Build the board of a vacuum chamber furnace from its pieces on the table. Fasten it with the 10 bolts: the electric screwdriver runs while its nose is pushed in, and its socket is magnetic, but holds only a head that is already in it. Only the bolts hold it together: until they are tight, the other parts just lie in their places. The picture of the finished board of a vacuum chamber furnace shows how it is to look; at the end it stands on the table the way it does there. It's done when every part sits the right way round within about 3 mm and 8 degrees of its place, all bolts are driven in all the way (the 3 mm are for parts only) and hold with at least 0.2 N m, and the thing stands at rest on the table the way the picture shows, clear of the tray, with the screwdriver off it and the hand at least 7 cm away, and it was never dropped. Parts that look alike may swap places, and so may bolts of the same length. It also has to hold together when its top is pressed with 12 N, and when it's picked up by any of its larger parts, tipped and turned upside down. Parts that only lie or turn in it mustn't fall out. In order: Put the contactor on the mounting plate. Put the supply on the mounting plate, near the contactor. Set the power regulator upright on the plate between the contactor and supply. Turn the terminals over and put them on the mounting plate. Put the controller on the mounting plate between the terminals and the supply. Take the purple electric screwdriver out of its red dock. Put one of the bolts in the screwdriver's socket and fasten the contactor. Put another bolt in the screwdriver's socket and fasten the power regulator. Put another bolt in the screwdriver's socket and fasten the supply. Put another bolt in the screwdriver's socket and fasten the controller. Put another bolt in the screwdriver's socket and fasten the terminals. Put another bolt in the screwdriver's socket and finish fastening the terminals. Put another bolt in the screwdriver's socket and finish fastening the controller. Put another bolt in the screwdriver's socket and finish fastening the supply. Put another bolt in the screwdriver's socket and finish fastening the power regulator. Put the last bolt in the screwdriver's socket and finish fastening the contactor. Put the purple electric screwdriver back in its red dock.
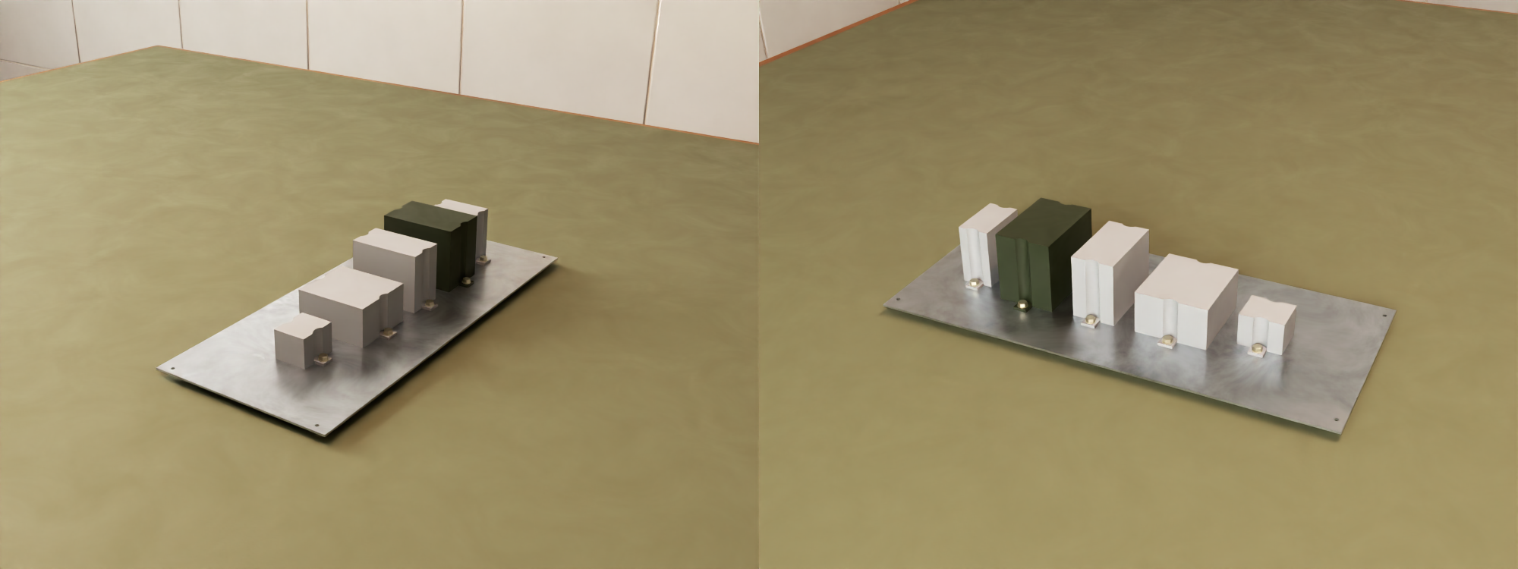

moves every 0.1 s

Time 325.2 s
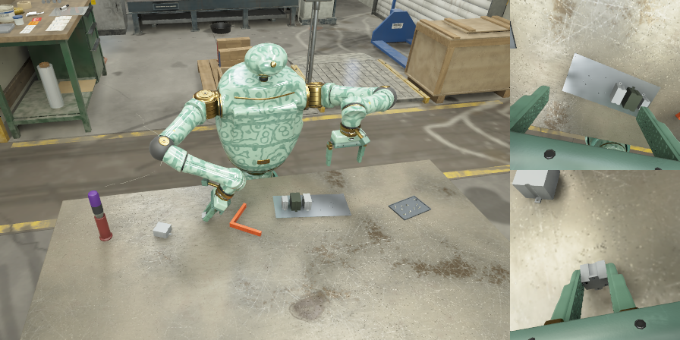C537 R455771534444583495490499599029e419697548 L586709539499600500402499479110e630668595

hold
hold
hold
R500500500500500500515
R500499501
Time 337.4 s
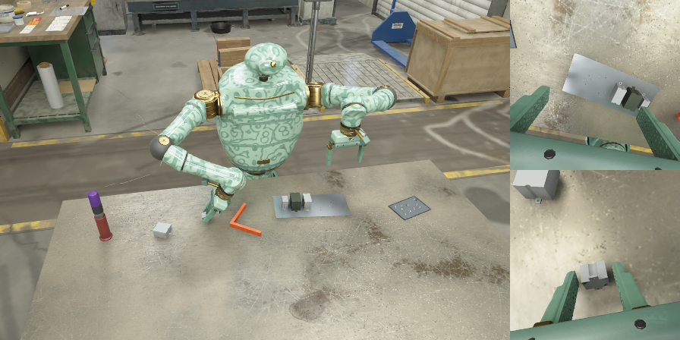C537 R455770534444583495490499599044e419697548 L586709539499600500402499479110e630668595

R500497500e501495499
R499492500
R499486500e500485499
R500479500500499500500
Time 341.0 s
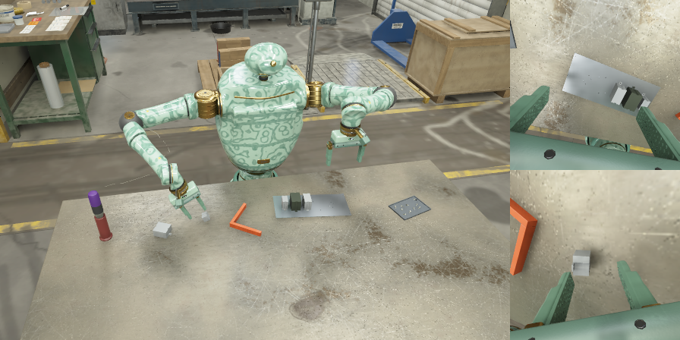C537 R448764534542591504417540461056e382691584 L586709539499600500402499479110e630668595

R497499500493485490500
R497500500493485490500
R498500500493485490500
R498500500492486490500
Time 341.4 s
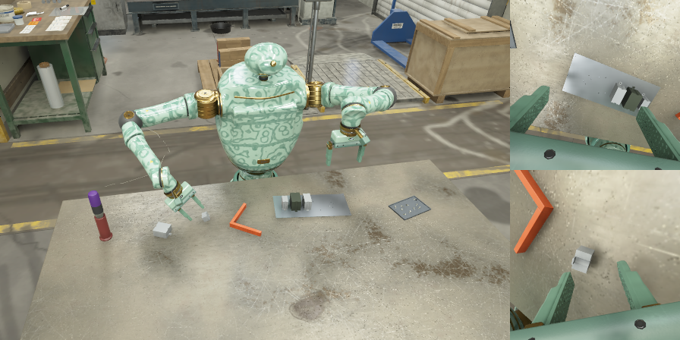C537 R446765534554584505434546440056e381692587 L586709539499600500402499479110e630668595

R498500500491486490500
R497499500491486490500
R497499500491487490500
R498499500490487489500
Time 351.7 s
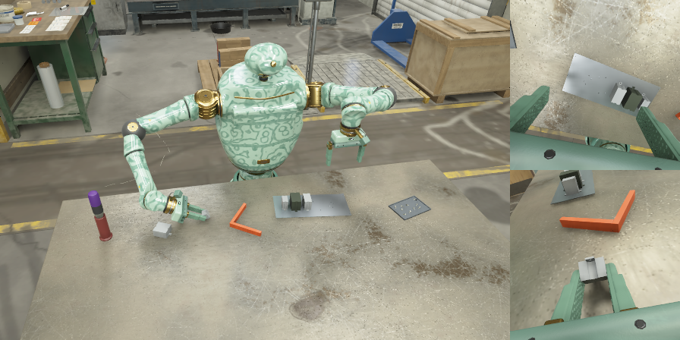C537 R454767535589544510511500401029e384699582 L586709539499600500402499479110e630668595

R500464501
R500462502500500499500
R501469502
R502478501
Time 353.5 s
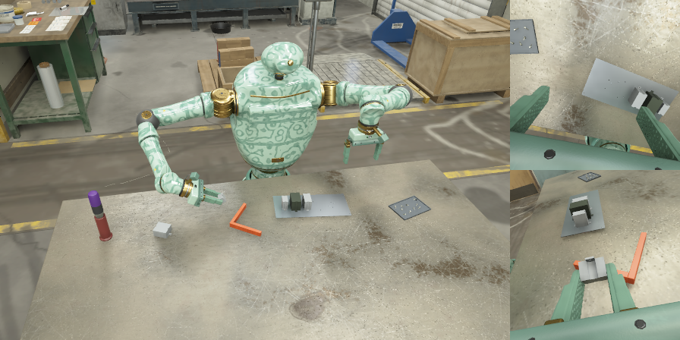C537 R474750539590543510511500401029e397693592 L605709543499600500402499479110e647668599

B500558500
B500563500
B500566501
B500568501
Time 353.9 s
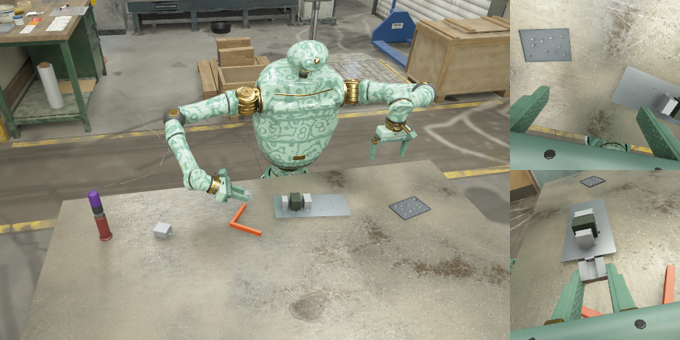C537 R496750543590543510511500401029e422693597 L628708548499600500402499479110e672668604

B500568500
B500567500
B501566500
B501562500
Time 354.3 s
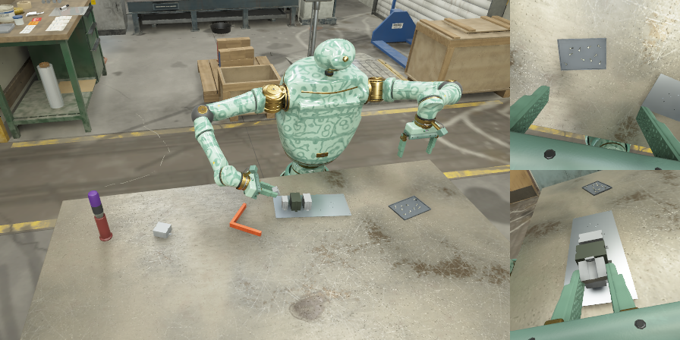C537 R528750550590543510511500401029e450693603 L660708555499600500402499479110e700668610

B500557500
B500550501
B500544500
B500536500
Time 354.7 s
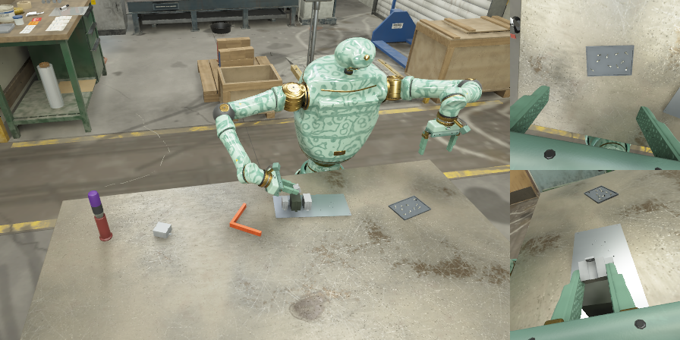C537 R548750554590543510511500401029e472693607 L680709559499600500402499479110e722668614

B500527500
B500518500
B500508500
hold
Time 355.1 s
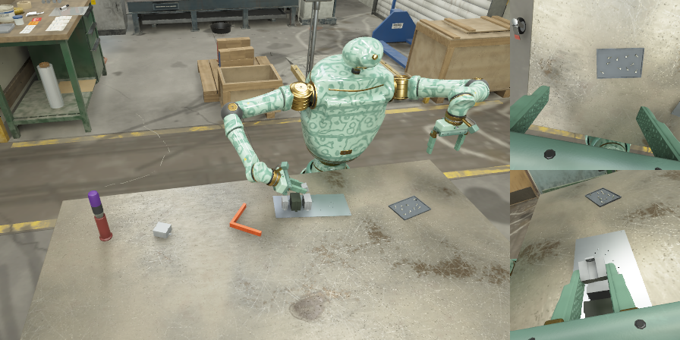C537 R554750555590543510511500401029e480693609 L686709560499600500402499479110e730668616

hold
hold
hold
hold
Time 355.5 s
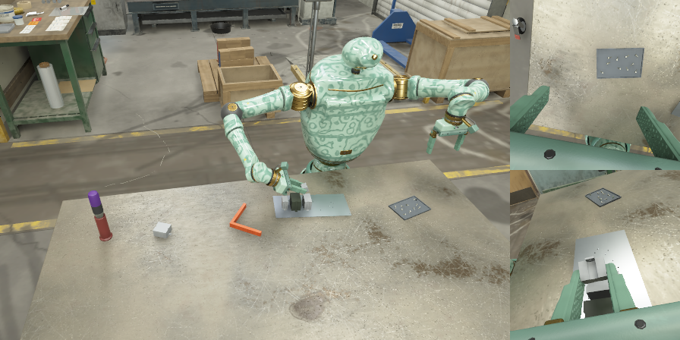C537 R554750555590543510511500401029e480693609 L686709560499600500402499479110e730668616

hold
hold
hold
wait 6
R501500501501500501500
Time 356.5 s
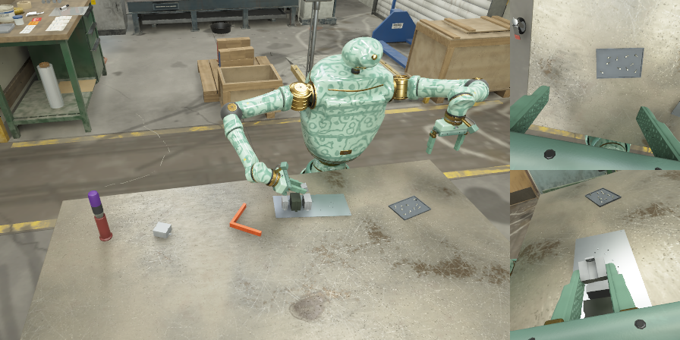C537 R554750555590543510511500401029e480693609 L686709560499600500402499479110e730668616

R502500501504500502500
R504501500508500504500
R506501500512501506500
R508502501515501508500
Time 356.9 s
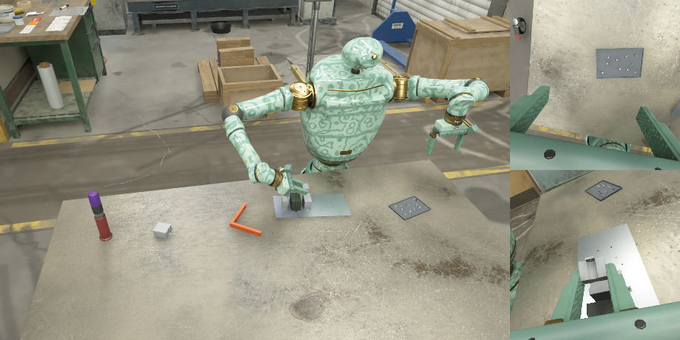C537 R556751555587547515510515402029e481694606 L686709560499600500402499479110e730668616

R509502502516501509500
R509503501516502509500
R509502501516502510500
R509502502515502510500
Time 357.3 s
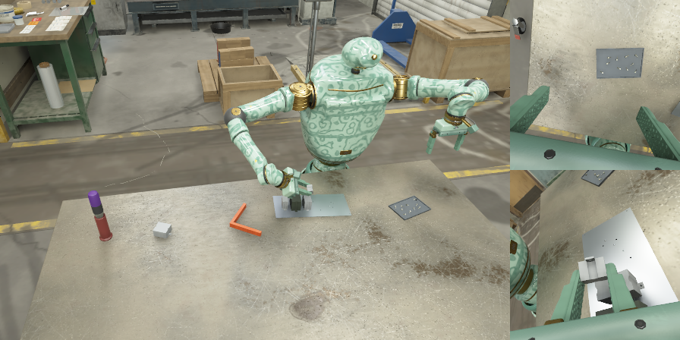C537 R560752555580554526503539408029e484695601 L686709560499600500402499479110e730668616

R508501501515502511500
R508502502515503511500
R509502502515503512500
R509503502514503512500
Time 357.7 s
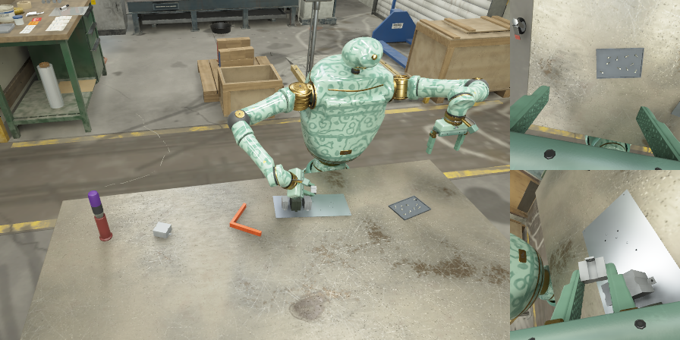C537 R563753556572560535492558419029e487695594 L686709560499600500402499479110e730668616

R509502501514503512500
R509502501513503513500e513495482
R508501501513504513500
R508501502512504513500
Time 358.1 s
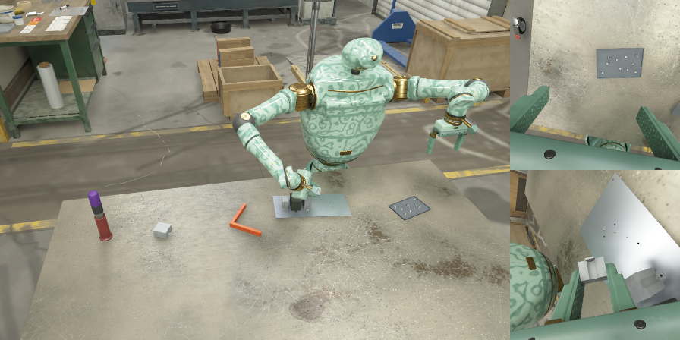C537 R567754556563564544476570432029e493693587 L686709560499600500402499479110e730668616

R508501502512504514500
R508501501512504514500
R508501500512504515500
R509501501511504515500
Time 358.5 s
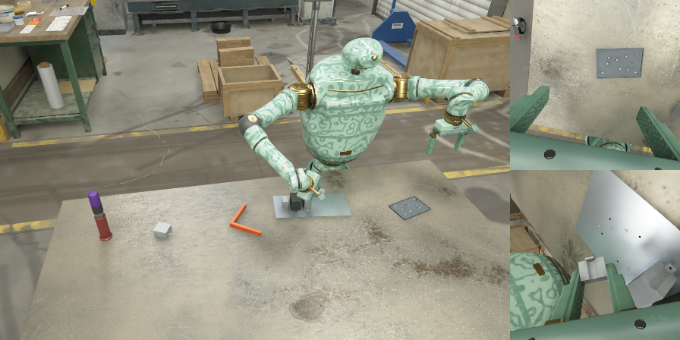C537 R570754556553568551459573445029e499692580 L686709560499600500402499479110e730668616

R509501501510504515500
R509500501510504515500
R508500501509505516500
R508500501509505516500
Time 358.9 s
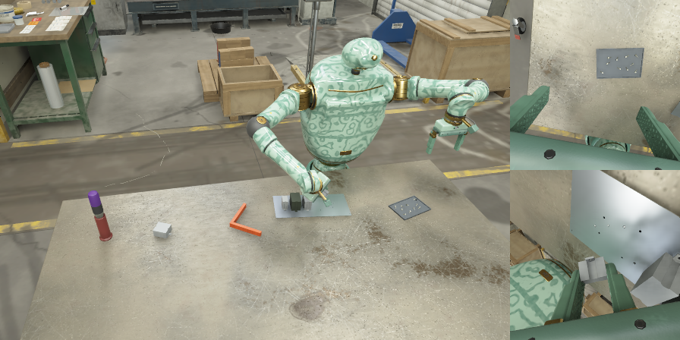C537 R575755556540570559437568461029e507691574 L686709560499600500402499479110e730668616

R507500501508505516500
R507501500508504517500
R507501500507504517500
R508501501507505517500
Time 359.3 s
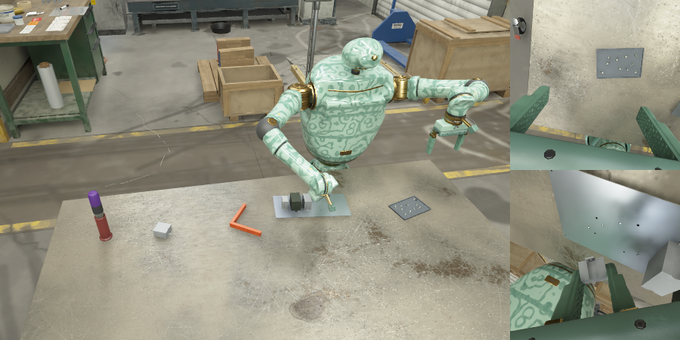C537 R578755556526571565420554473029e516689569 L686709560499600500402499479110e730668616

R507501501506505517500
R507501501506504517500
R509501500505504517500e528495490
R509502500505505518500
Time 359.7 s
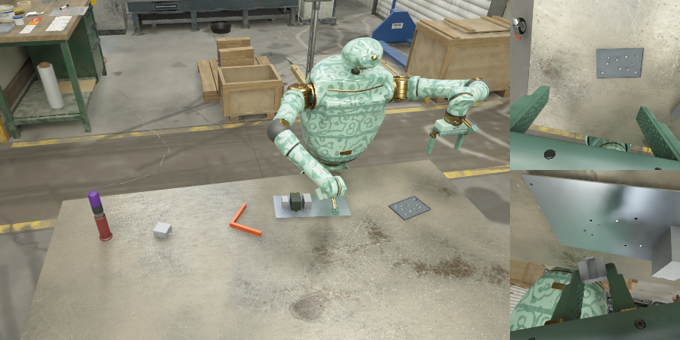C537 R581756556513570570407534483029e526688564 L686709560499600500402499479110e730668616

R509501500504505518500
R508501501503504518500
R508501500503504518500
R507503501502504516500
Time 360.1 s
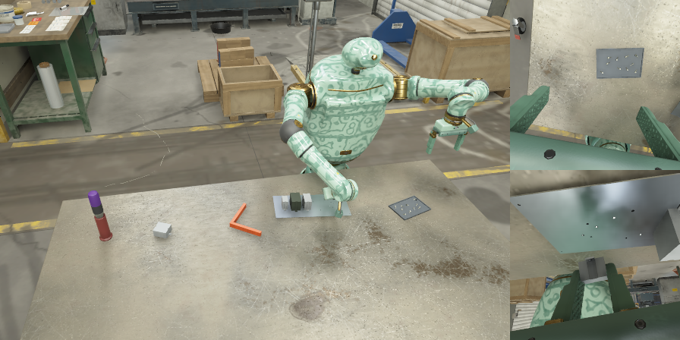C537 R585756556501568573401512490029e538687561 L686709560499600500402499479110e730668616

R504507501501503512500
R501513501501501508500
R500518500
R501518500500500501500
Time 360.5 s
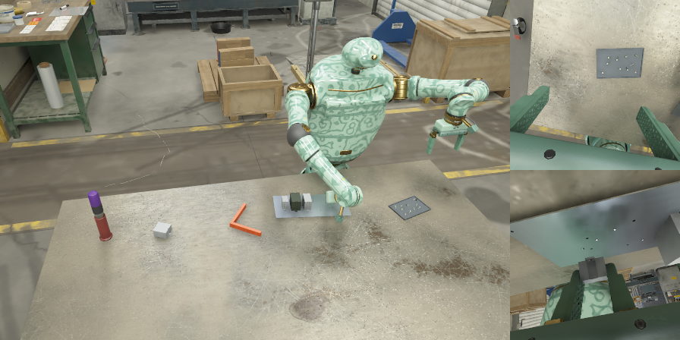C537 R586763556494567574400499493029e545690560 L686709560499600500402499479110e730668616

R501514500
R500508500
hold
hold
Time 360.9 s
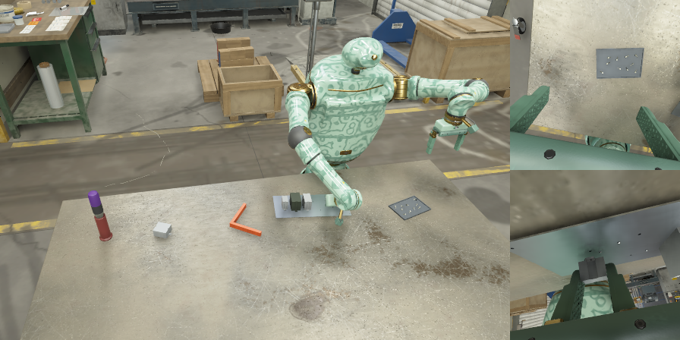C537 R586766556494567574400499493029e546693560 L686709560499600500402499479110e730668616

R500499500
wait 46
R500500501500501500500
R499501502
R499501503499501500500
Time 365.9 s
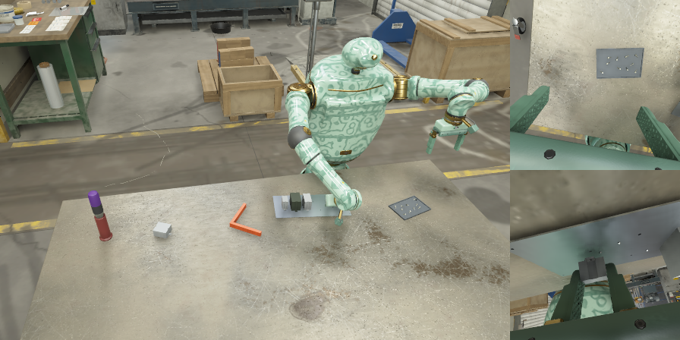C537 R586766556495567574400499494029e546693560 L686709560499600500402499479110e730668616

R499501503499501500500
hold
hold
R500500501
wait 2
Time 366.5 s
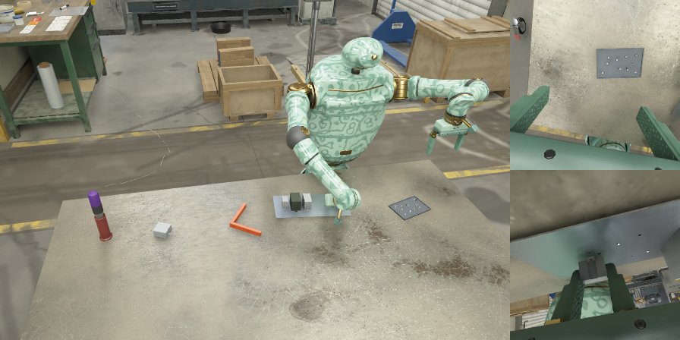C537 R586767557495567574400499494029e544693560 L686709560499600500402499479110e730668616

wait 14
R500501501
R500502501
R499504501
R499504500
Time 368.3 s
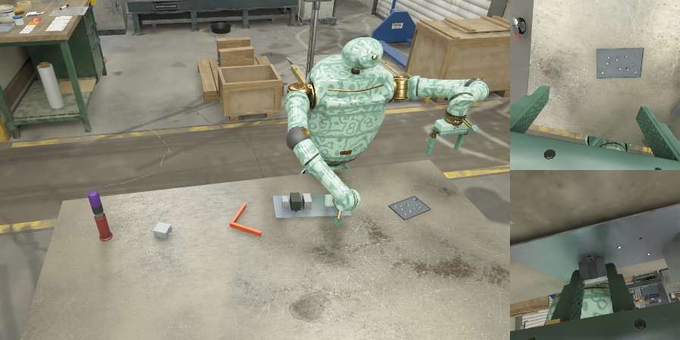C537 R586768557496567574400499494029e544694561 L686709560499600500402499479110e730668616

R499503501
hold
hold
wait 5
R500501501500500500515
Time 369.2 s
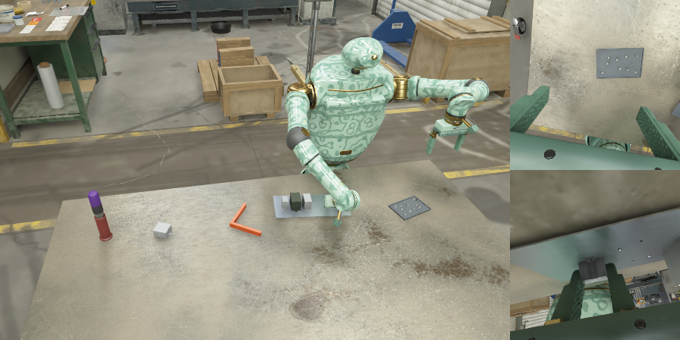C537 R586768557496568574400500495029e545695561 L686709560499600500402499479110e730668616

hold
R500500501
hold
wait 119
R499499501
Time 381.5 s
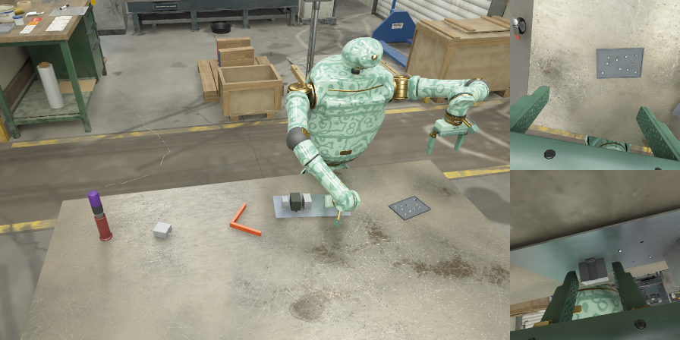C537 R586769557496567574400499495044e545695561 L686709560499600500402499479110e730668616

R499496501
R499492501
R500483500
R499474500
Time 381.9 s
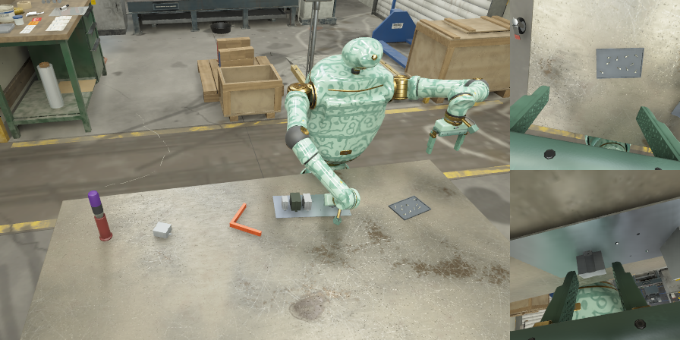C537 R585765557496568574400499495044e543692561 L686709560499600500402499479110e730668616

R500467500
R501465501
R501469501500500500500
R501478501
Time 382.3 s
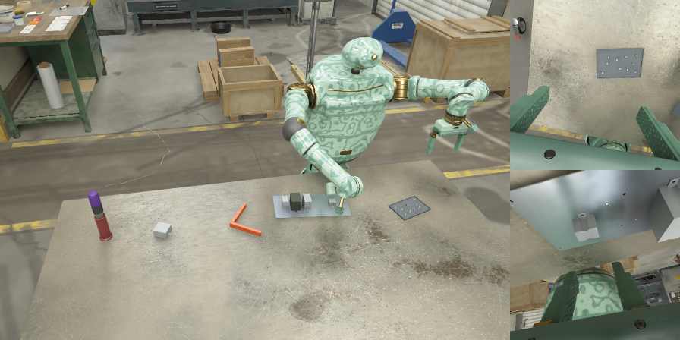C537 R586752557496568573400500495044e540684561 L686709560499600500402499479110e730668616

R500488501
hold
R500499500
hold
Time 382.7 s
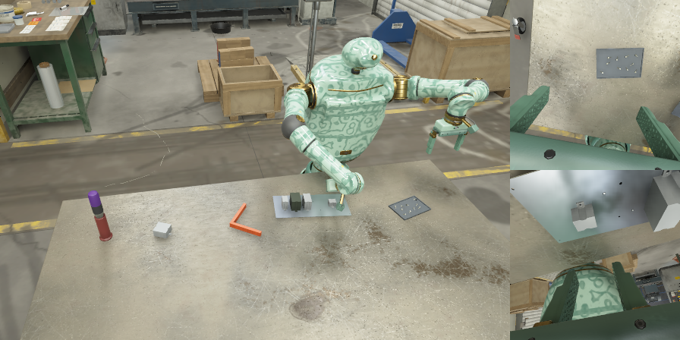C537 R586749557496568573400500495044e539682561 L686709560499600500402499479110e730668616

hold
hold
hold
B500496500
B500486500
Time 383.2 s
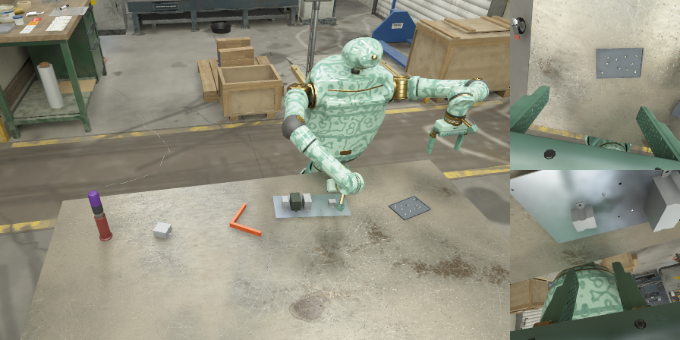C537 R585749557495568573400499495044e539682561 L685709560499600500402499479110e729668616

B500471500
B500458500
B500450500
B500447499
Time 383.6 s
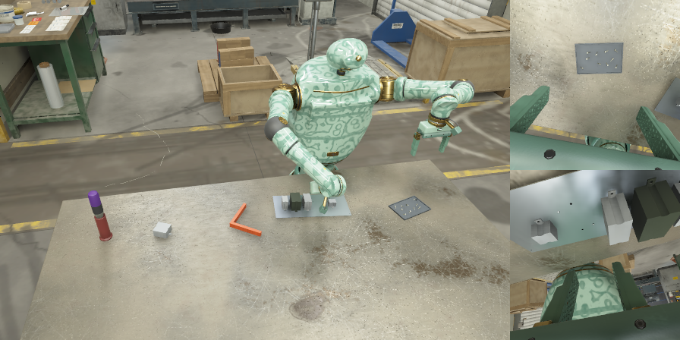C537 R567749553496568573400499495044e524682558 L667709556499600500402499479110e714668612

B500450499
B500458500
B500470500
B500485500
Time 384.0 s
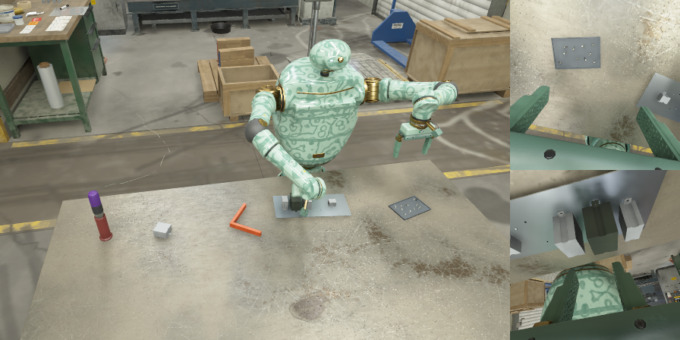C537 R551749550496568574400500495044e506682554 L651708553499600500402499479110e696668609

hold
hold
hold
hold
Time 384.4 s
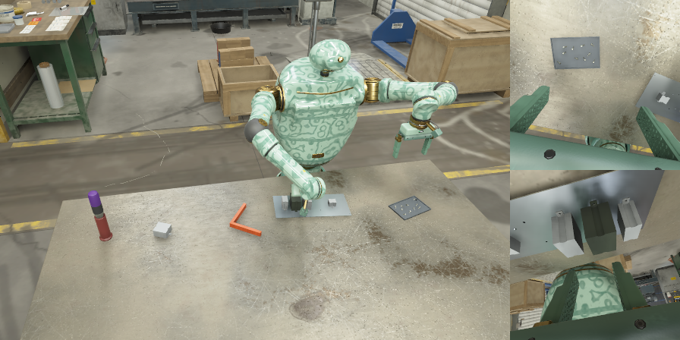C537 R551749550496568573400500495044e505682554 L651709553499600500402499479110e695668609

hold
hold
hold
hold
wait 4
